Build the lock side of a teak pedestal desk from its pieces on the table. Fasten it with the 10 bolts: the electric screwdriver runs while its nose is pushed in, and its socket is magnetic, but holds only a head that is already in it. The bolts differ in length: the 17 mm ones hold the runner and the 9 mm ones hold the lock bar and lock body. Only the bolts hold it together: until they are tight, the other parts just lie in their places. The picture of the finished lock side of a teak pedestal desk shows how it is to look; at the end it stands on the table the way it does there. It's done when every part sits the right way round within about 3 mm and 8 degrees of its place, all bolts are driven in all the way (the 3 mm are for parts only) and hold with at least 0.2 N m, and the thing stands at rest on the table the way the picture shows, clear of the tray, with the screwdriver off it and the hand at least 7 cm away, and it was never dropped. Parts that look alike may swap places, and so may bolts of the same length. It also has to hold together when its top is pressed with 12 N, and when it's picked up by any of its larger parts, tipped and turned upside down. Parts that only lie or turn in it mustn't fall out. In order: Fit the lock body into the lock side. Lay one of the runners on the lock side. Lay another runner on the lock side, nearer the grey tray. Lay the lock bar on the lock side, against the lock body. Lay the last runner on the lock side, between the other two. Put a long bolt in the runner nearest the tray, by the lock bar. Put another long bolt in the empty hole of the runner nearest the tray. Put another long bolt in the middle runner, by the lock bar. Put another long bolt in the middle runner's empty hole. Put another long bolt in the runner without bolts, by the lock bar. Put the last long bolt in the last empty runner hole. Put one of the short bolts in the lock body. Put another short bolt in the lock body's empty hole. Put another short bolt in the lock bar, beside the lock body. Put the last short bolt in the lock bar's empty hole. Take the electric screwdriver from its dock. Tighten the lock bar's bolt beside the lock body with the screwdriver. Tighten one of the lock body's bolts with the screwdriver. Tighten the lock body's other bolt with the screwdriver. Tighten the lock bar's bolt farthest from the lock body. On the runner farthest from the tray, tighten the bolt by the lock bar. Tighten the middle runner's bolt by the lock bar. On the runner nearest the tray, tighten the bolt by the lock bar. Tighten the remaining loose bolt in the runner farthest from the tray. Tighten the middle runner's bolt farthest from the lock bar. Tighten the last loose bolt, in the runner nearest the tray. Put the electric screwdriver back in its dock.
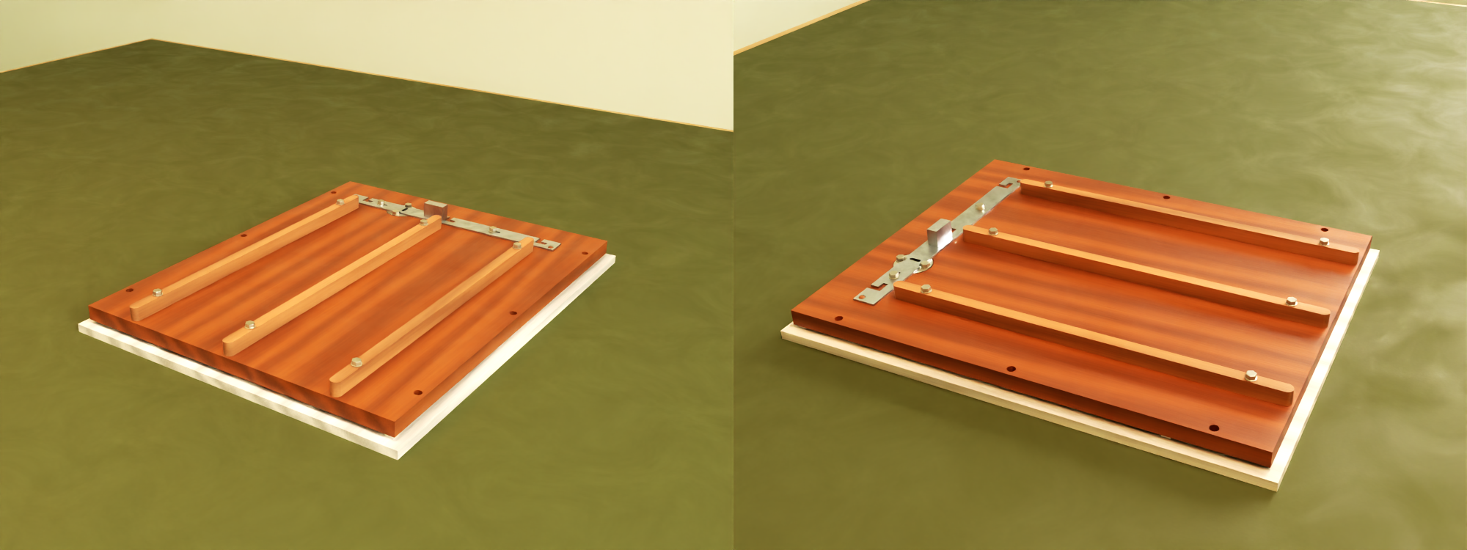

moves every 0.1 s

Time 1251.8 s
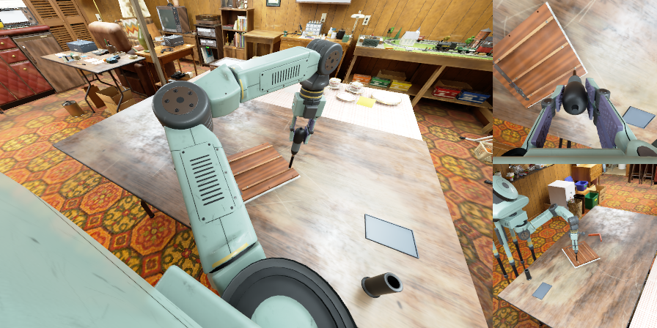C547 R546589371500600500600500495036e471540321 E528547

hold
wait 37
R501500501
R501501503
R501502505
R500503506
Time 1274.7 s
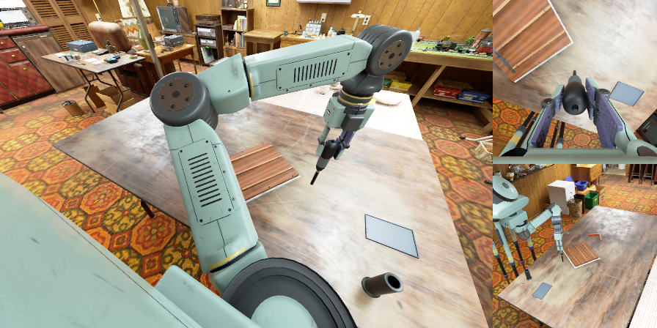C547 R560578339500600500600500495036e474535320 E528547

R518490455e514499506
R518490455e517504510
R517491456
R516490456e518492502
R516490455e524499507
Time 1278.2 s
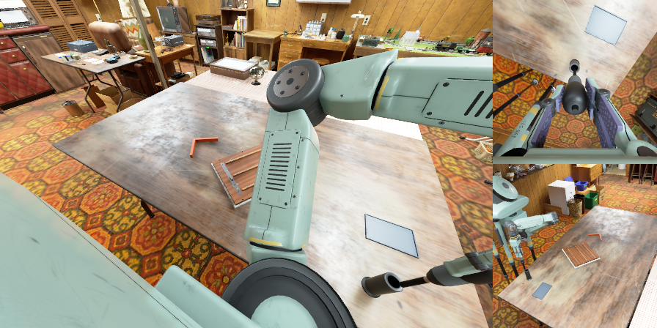C547 R588571266500600500600500495036e524532325 E528547

R500502501
R500506503
R500512505
R499517505
R499520503
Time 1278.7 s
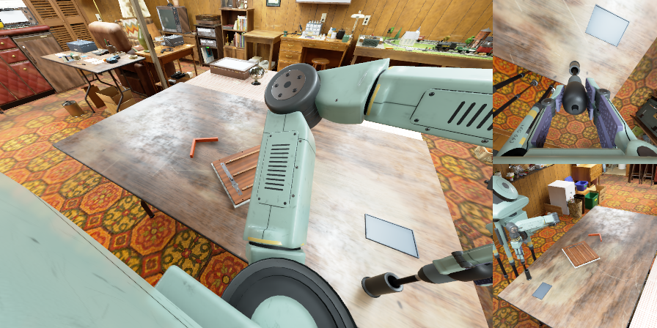C547 R588576268500600500600500495036e523535327 E528547

R499522501e501511506
R500524500
R500525500
R500525500
R500522501
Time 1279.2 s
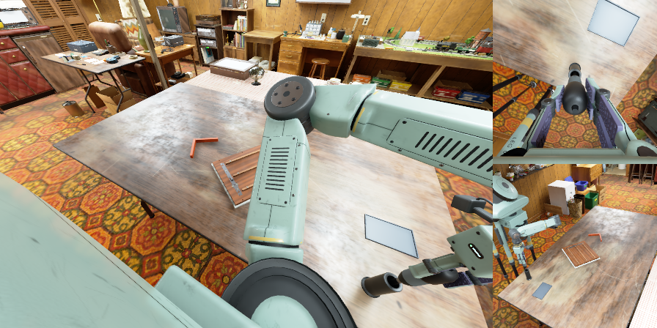C547 R588590268500600500600500495036e523541329 E528547

R499518501
R499513500
hold
R500501500
hold
hold
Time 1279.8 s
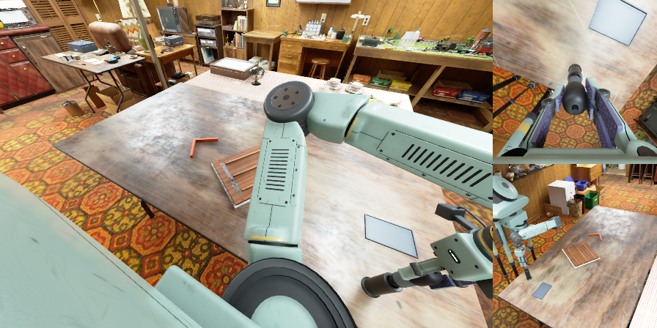C547 R588596268500600500600500495036e523543330 E528547

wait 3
R500500500
R500502499
R501504499
R501505499
R500505499
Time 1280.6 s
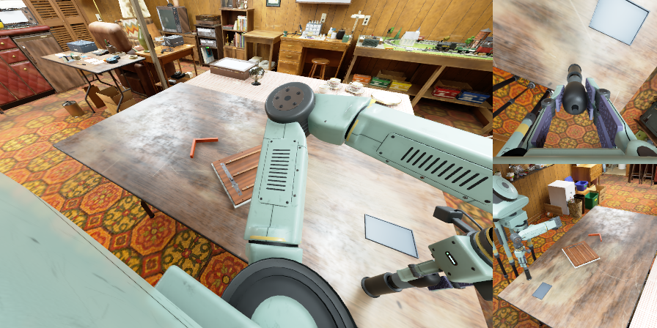C547 R588598268500600500600500495036e523543330 E528547

R500504500
R501503500
R501504500
R501503499
R500499500500500500500
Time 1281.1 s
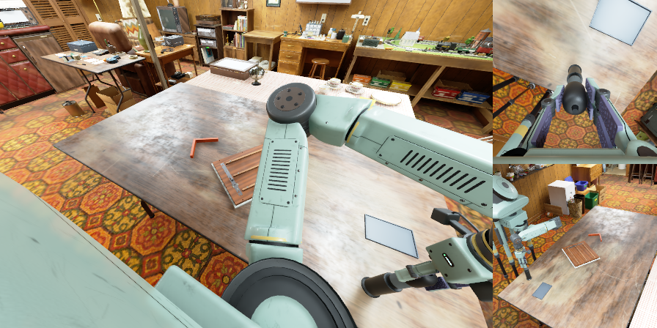C547 R588599268499600500600501495036e524544331 E528547

hold
hold
hold
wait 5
R500500499500500500524
hold
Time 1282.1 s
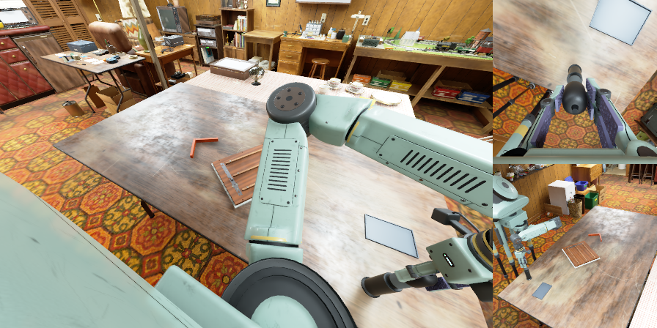C547 R588599268499600500600501495041e524543330 E528547

hold
hold
hold
hold
R500498500
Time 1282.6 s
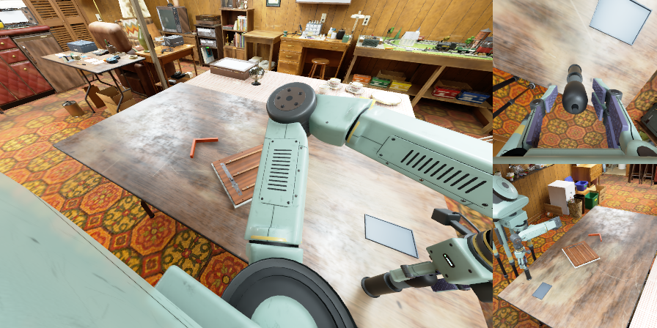C547 R588599268499600500600501495060e524543330 E528547

R500492500
R500483500
R500473501
R500466501
R501463500
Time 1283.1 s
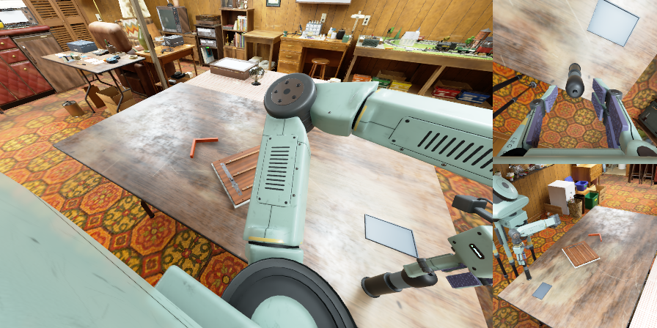C547 R588586268500600500600500495060e523539329 E528547

R501468499e501490495
R500478499
R500487500
R500494500500500500500
hold
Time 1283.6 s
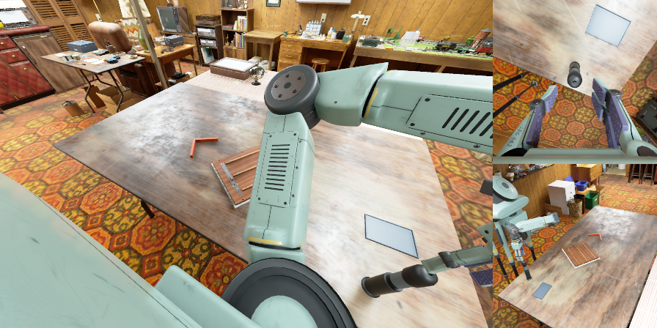C547 R588577268500600500600500495060e523535327 E528547

hold
hold
hold
hold
hold
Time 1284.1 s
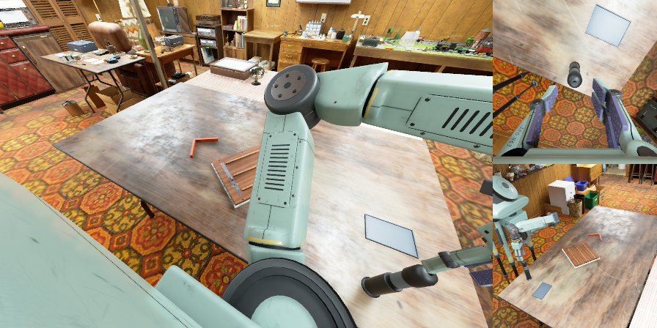C547 R588577268500600500600500495060e523535327 E528547

hold
hold
hold
hold
hold
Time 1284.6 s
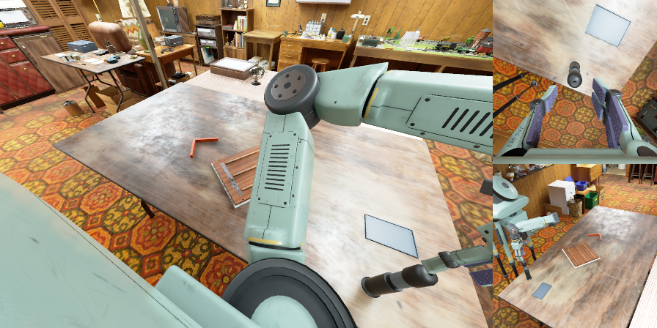C547 R588577268500600500600500495060e523535327 E528547

done
